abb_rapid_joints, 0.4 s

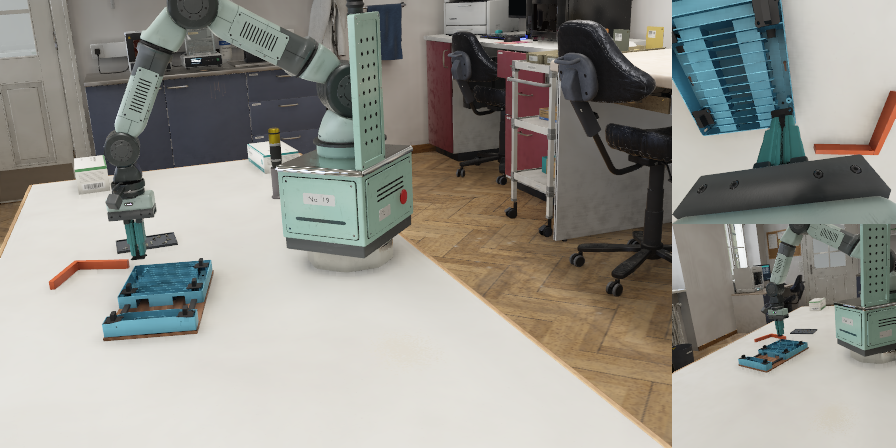R joints -42 52 0 102 0 26 98, 359 295 838, 0 -1 -100, 82 57 -1, 7. Camera -783 1411 1347, 48 -83 -30, -87 -48 -6
MoveAbsJ [-42.4,51.9,-0.2,102.2,0.2,26.3,97.5], vmax, fine, tool0;
g_MoveTo 6.6;

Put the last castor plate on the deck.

MoveAbsJ [-43.3,53.0,-0.7,101.9,1.1,25.4,99.2], vmax, fine, tool0;
g_MoveTo 0.0;
